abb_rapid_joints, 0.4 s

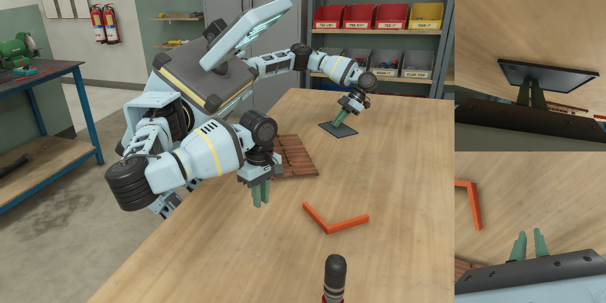R joints 130 70 -81 123 -81 100 79, 429 -330 107, 0 0 -100, -42 -91 0, 17. L joints 134 59 -114 75 128 -99 50, 475 401 19, -49 -38 -79, 61 -79 0, 6. Torso joints 265. Base. Camera 734 -1055 674, -42 78 -47, 90 44 -7
T_ROB_R: MoveAbsJ [129.9,70.2,-80.7,123.1,-81.5,100.3,78.5], vmax, fine, tool0;
T_ROB_R: g_MoveTo 16.6;
T_ROB_L: MoveAbsJ [134.5,59.2,-114.5,75.5,128.4,-99.3,50.2], vmax, fine, tool0;
T_ROB_L: g_MoveTo 6.0;
Set_torso [264.6];
Set_base [0.0,0.0,0.0];

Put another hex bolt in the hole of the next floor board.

T_ROB_R: MoveAbsJ [129.9,70.3,-80.7,123.2,-81.5,100.2,78.5], vmax, fine, tool0;
T_ROB_L: MoveAbsJ [136.8,59.7,-113.4,77.3,127.8,-101.7,51.8], vmax, fine, tool0;
T_ROB_L: g_MoveTo 0.0;
Set_base [0.0,0.2,0.0];
